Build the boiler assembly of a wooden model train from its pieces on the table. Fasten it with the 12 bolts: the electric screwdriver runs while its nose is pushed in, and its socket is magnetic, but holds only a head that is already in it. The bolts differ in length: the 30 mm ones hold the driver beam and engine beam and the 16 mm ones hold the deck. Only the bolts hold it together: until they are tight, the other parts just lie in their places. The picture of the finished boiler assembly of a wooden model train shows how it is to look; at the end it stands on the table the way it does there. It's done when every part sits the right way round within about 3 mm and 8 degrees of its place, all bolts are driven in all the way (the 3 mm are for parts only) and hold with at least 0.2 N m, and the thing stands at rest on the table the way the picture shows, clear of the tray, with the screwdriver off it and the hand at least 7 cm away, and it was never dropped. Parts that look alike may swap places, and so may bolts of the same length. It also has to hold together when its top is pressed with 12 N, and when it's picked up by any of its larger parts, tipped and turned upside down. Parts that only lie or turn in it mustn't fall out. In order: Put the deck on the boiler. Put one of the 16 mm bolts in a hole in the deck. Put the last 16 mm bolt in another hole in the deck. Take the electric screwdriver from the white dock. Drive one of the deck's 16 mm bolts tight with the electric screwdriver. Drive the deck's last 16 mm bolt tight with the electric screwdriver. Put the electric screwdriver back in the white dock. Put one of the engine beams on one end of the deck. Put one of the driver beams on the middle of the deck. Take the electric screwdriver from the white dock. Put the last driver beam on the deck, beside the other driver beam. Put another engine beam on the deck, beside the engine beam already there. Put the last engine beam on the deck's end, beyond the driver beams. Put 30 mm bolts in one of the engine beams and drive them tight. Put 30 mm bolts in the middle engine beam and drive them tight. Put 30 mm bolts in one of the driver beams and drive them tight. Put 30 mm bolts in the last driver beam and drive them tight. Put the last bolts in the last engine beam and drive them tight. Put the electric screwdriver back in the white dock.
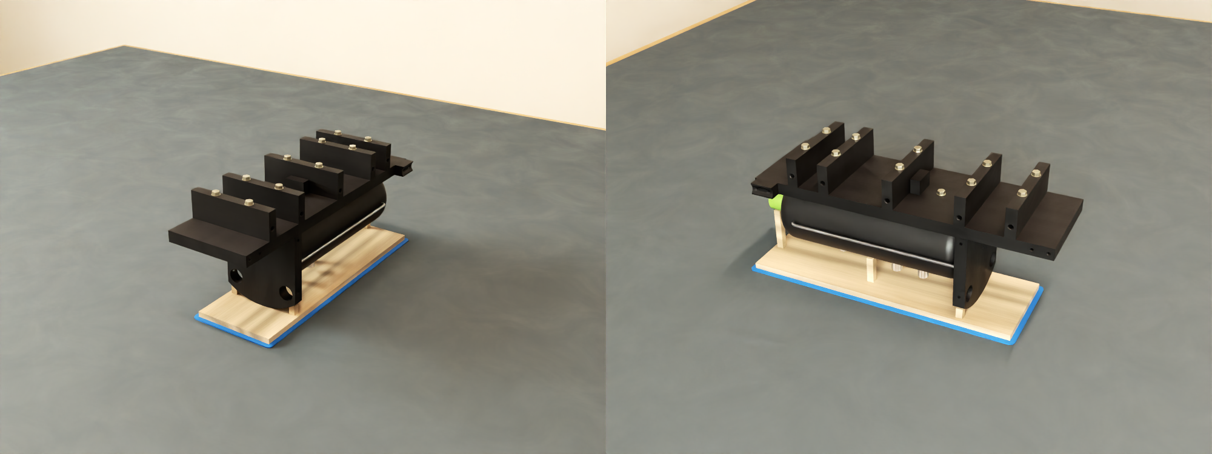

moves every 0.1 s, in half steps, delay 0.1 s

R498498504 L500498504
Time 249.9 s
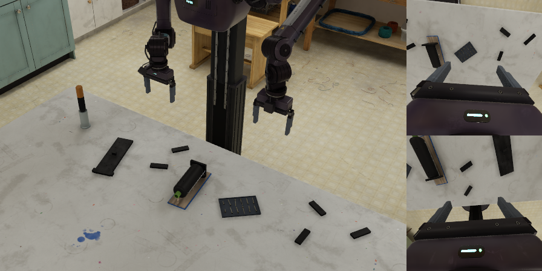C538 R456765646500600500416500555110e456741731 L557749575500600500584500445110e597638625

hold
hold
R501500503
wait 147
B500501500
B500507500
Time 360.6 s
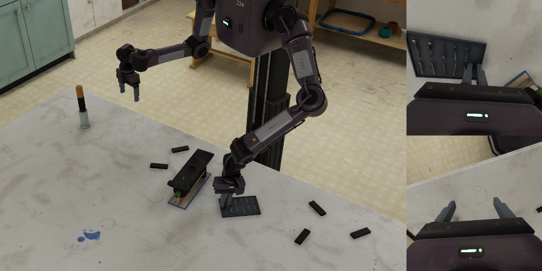C538 R415803705499600500572501431090e492754736 L520836568487599498403487480006e590723580

hold
hold
hold
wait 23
L502490501499500502500
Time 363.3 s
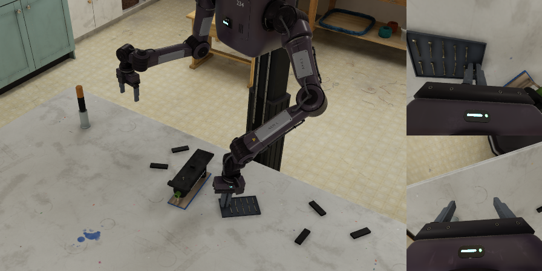C538 R415803705499600500572501431090e492754736 L520836568487599497403487480006e590723580

L500472500
L492456508500512509500
L482448521500532520500
L476446529496546529500
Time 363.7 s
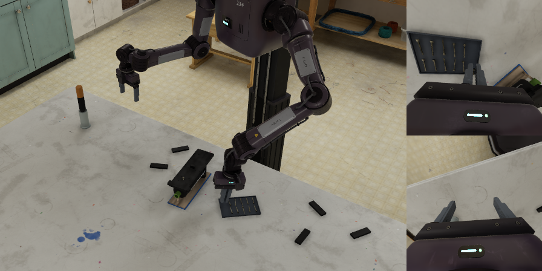C538 R415803705499600500572501431090e492754736 L518828570480598499402480491006e595718578

L472448534494552534500
L470452537489554539500
L468454538483556543500
L466458537478556545500
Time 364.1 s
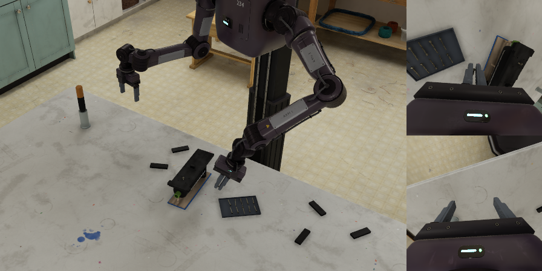C538 R416803705499600500572501431090e492754736 L512818578454589505417455532006e605710577

L465462539475556548500
L464464541469556550500
L466466542464552552500
L467466540460546552500
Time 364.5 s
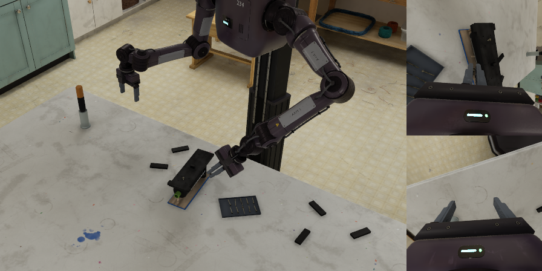C538 R415803705499600500572501431090e492754736 L504809586428568512459444572006e609709579

L469468541457542553500
L470470539455538552500
L472476538453532552500
L473482536454526550500
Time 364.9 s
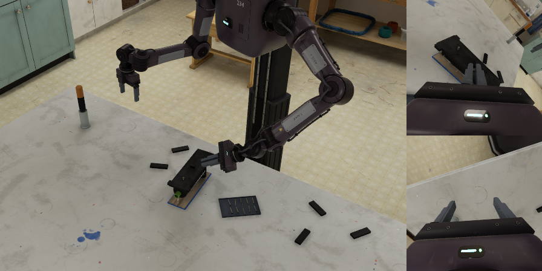C538 R416803705499600500572501431090e492754736 L497803595410540517502465594006e608715582

L476490535455520548500
L477498532458514545500
L483512529463510538500
L488524521473506527500
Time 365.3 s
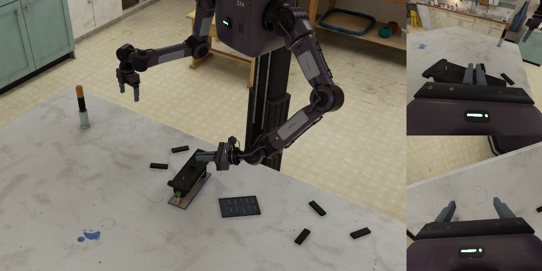C538 R415803705499600500572501431090e492754736 L492803601403514520520500598006e602728588

L493530510
L498524504497500503500
L501512503500500500500
L502502501
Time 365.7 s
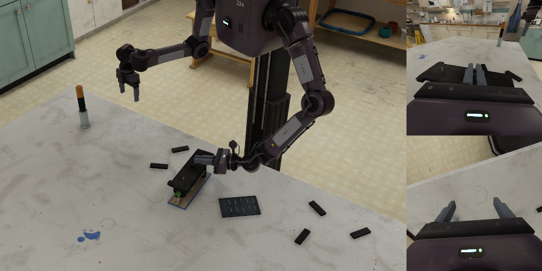C538 R415803705499600500572501431090e492754736 L491808603403510520521507598006e598733592

hold
hold
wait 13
L501502503496500500500
L501502503493500501500
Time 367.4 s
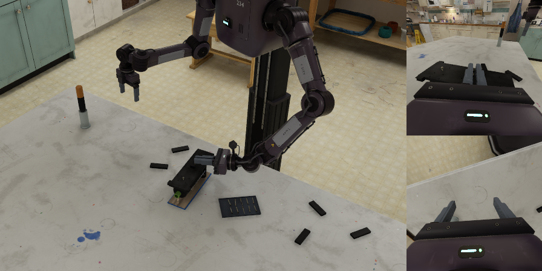C538 R415803705499600500572501431090e492754736 L492809603403510520521508597006e598733592

L501502503
L501502503497500501500
L501502503
L502502501
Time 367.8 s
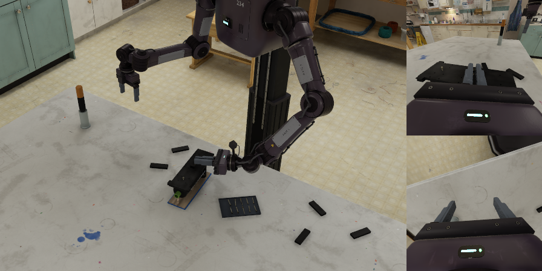C538 R415803705499600500572501431090e492754736 L492809603403510520521510597006e598734592

L502502501
L502502501
L502504501
hold
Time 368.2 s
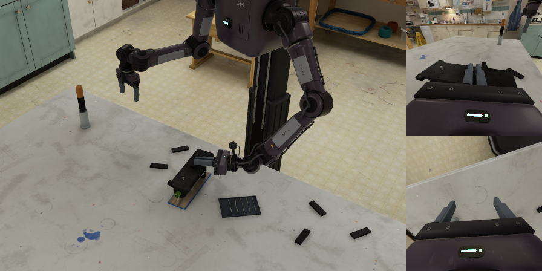C538 R415803705499600500572501431090e492754736 L492810603403510520521510597006e597735593

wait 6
L502500501500500500514
L502500501500500500504
hold
hold
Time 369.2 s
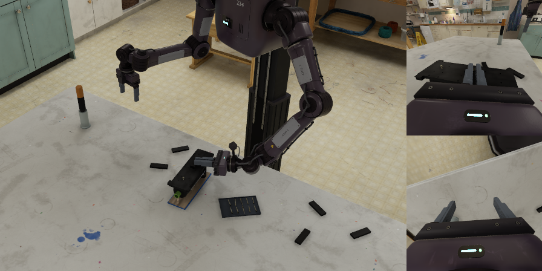C538 R415803705499600500572501431090e492754736 L492811603403510520521510597009e597735593

hold
hold
L499498502
hold
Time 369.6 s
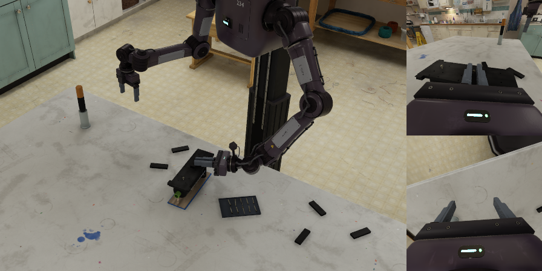C538 R415803705499600500572501431090e492754736 L492811603403510520521510597010e597735593

hold
hold
hold
hold
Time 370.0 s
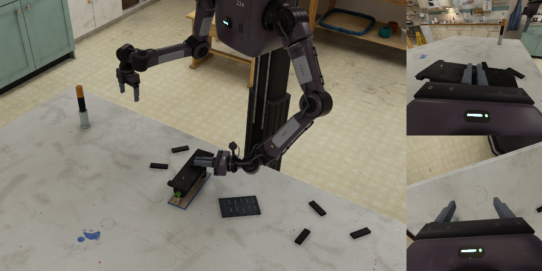C538 R415803705499600500572501431090e492754736 L491811603403510520521510597010e597735593

hold
hold
hold
hold
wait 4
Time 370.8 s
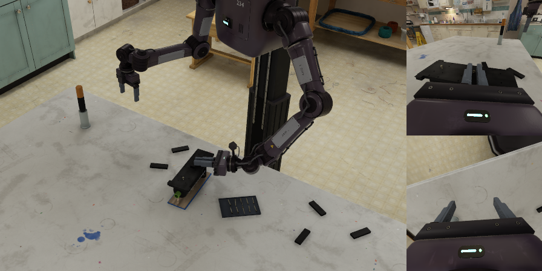C538 R415803705499600500572501431090e492754736 L491811603403510520521510597010e597735593

hold
hold
hold
hold
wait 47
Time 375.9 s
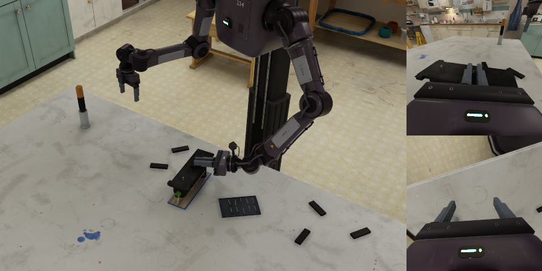C538 R415803705499600500572501431090e492754736 L491811603403510520521510597010e597735593

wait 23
R500498500500498500500 L504496502
R492498499502486505500 L513488499
R484496497503472512500 L524478495
R476494494506458516500 L532464492
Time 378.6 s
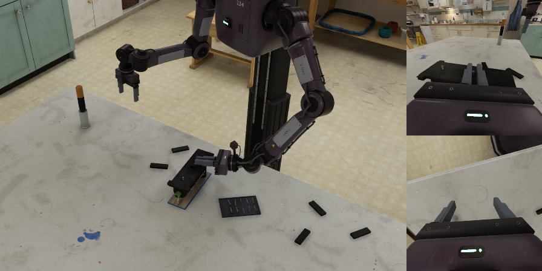C538 R413803704495600501579505439090e493754735 L494808602403510520521510597010e600732591

R471492492509448519503 L538454484
R466492487510444522500 L546464461
R464492488514442522495 L549478439
R464492488519440521500 L550486430
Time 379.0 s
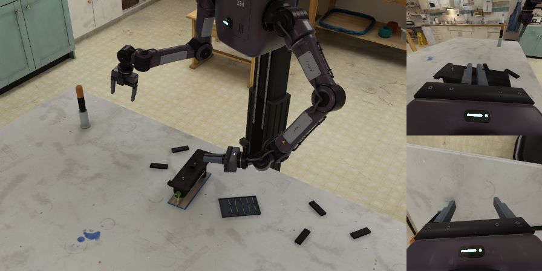C538 R406801702479598505595522478090e496755733 L503801594403510520521510597010e607724587

R461490489523438523489 L551488429
R458490490526436525500 L553490429
R458490490529434524481 L553488429
R459488489534436522500 L553488429
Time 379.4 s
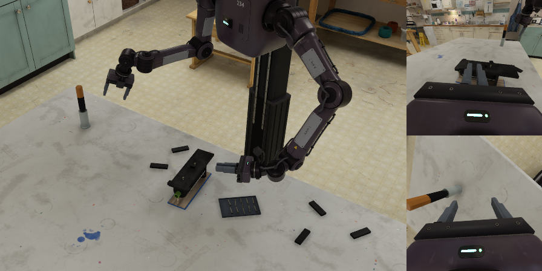C538 R397799699459591509588537530074e496754737 L515798577403510520521510597010e610720586

R459488489537440521497 L551490429
R458488490538444519500 L546490435
R461488489539446520500 L541490446
R464488488540450518500e440470548 L530494461
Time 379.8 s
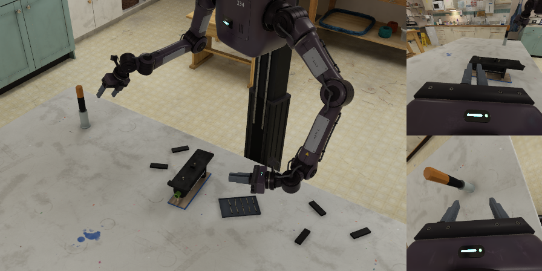C538 R388797696441580512558532575071e486750748 L525797563403510520521510597010e611720587

R465488489541454516500 L519496476
R466490492541458516500 L509496491
R470490493537462514503
R477490497531472509500
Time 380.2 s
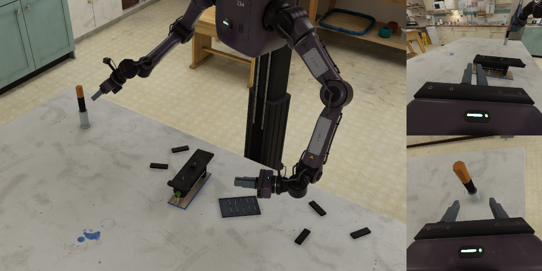C538 R380794693428568514528509596071e473742755 L528796559403510520521510597010e611721588

R485492495521482507500 L502498501
R494496499511492505500
R499498502502498501496
hold
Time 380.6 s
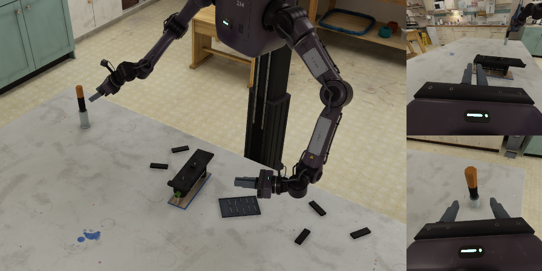C538 R378794693425564515519500598074e468740756 L528796559403510520521510597010e611721588

hold
R502500501500500500506
hold
hold
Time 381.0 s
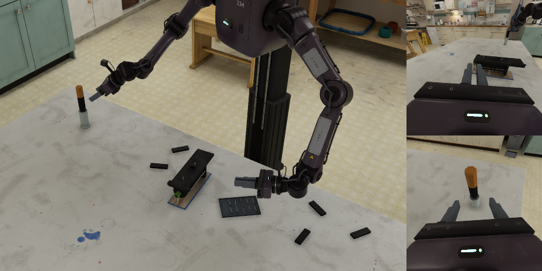C538 R378794692425564515519500598070e468740755 L528796559403510520521510597010e611721588

hold
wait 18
R494508504
R485520504500502500500
R474534504500504500500
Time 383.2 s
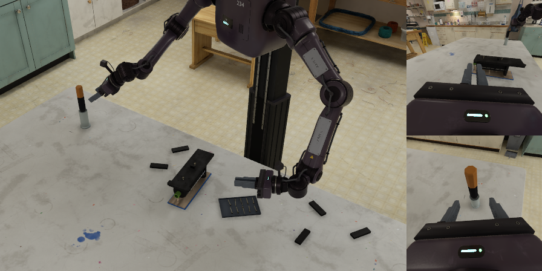C538 R376796693425564515520500598070e469741754 L528796559403510520521510597010e611721588

R463546504500504500500
R460546506500504500500
R461538509498504499500
R463526510
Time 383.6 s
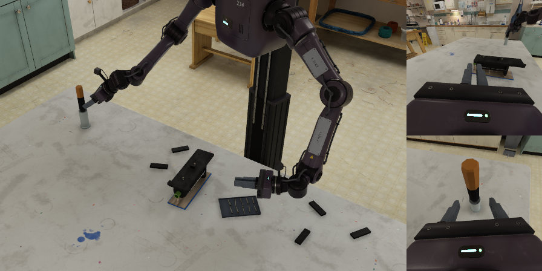C538 R368806694426564518523500597070e467743745 L528796559403510520521510597010e611721588

R465518511
R469512510
R474510508
R484506506
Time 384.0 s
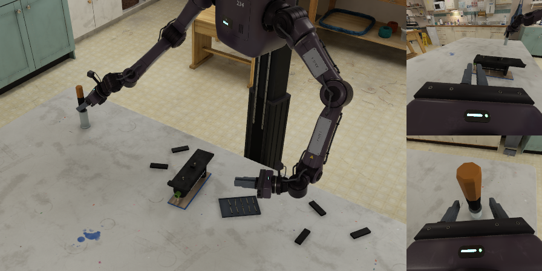C538 R361809695426564518523500597070e465743740 L528796559403510520521510597010e611721588

hold
hold
R503498503500500500460
R501498503500500500460
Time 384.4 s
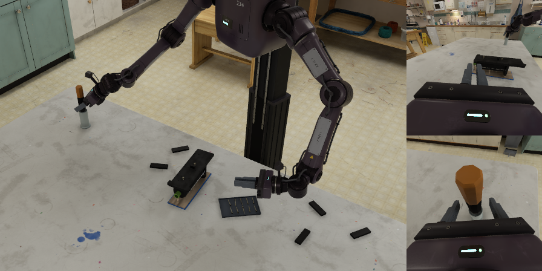C538 R360809695426564518523500597070e465743740 L528796559403510520521510597010e611721588

R501500503500500500460
hold
R501500503500500500460
R501498503500500500460
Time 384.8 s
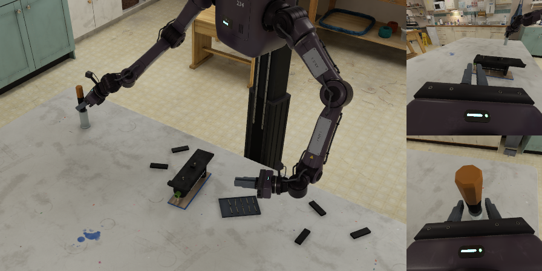C538 R360809696426564518523500597036e465743740 L528796559403510520521510597010e611721588

R501498503499500502464
hold
R502498501500500500500
hold
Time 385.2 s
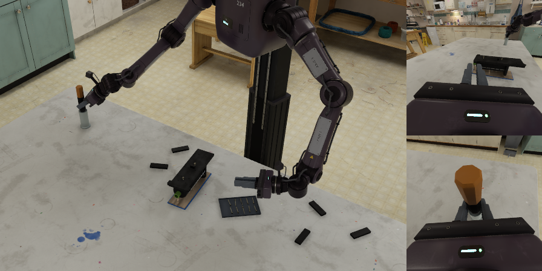C538 R360809696425564518523500597028e465743740 L528796559403510520521510597010e611721588

hold
L501498503
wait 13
R501496503
R499484502
R499470502
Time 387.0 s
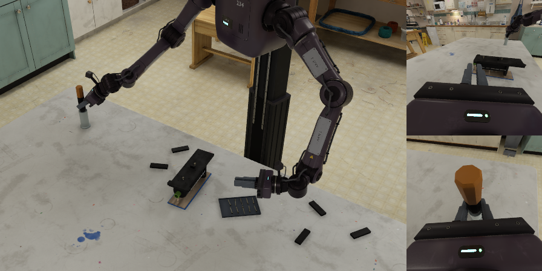C538 R360809696426564518523500597028e465743741 L528796559403510520521510597010e611721588

R499456502
R501448503e492490518
R502434501
R501422503
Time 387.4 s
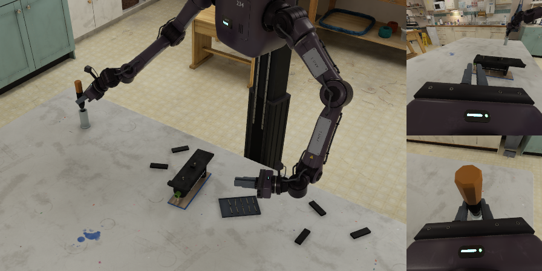C538 R360799695426564518523500597028e464741745 L528796559403510520521510597010e611721588

R501418503
R499424502
R499442502
R501462503
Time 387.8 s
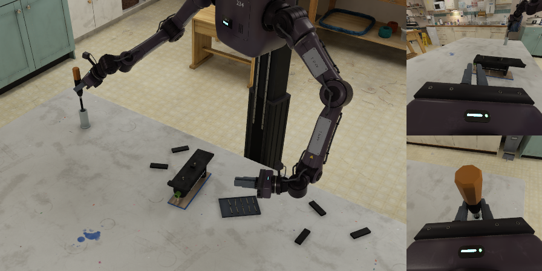C538 R360783695425564518523500597028e464739749 L528796559403510520521510597010e611721588

R501480503
hold
hold
hold
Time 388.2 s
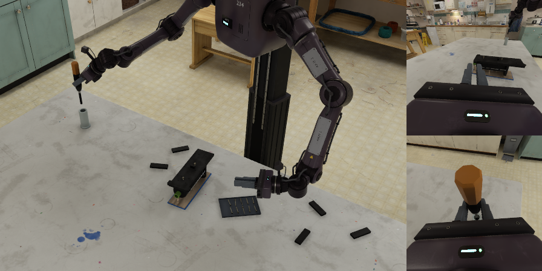C538 R360780696426564518523500597028e463739750 L528796559403510520521510597010e611721588

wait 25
R504498502
R513498490500494500500
R528496477500488500500
R543494458499478502500
R556494442499468502500e517504521
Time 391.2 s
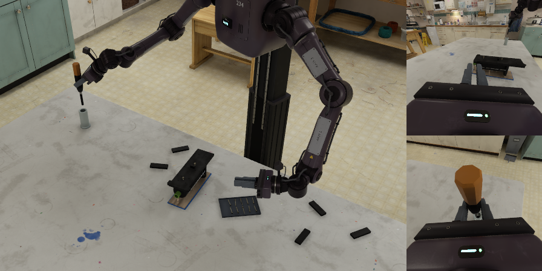C538 R363780692424564513517500599028e466740752 L528796559403510520521510597010e611721588

R567494431500464500500
R573494427500462500500
R574496426500460500500
R572498427500460500500
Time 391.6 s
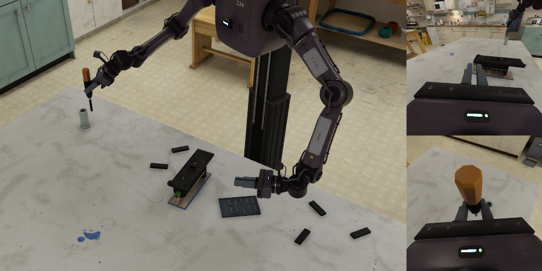C538 R378779676424564491489500599028e471741756 L528796559403510520521510597010e611721588

R572496427500460500500e513504506
R574496426500460500500
R575494428498460499500
R575492428498460499500
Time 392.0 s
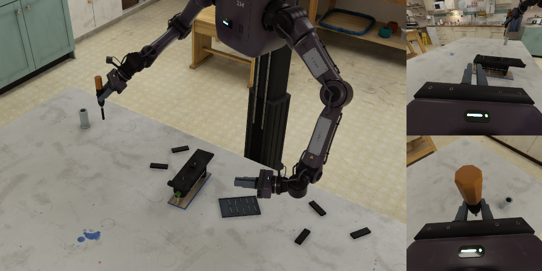C538 R394779659430564469459499591028e474742757 L528796559403510520521510597010e611721588

R575492428500460500500
R577494429500460500500e499506487
R576494431498460499500
R576494431498460499500
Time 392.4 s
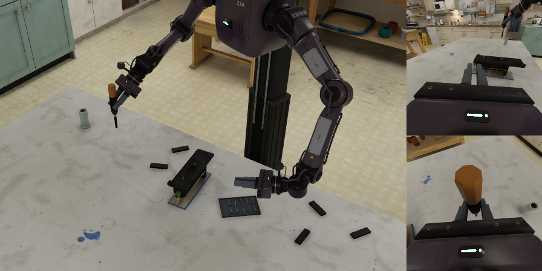C538 R411778642443564449433499575028e475744755 L528796559403510520521510597010e611721588

R579494430500460500500
R578494432500462500500
R576492431497462501500
R579494430498460499500e488506458
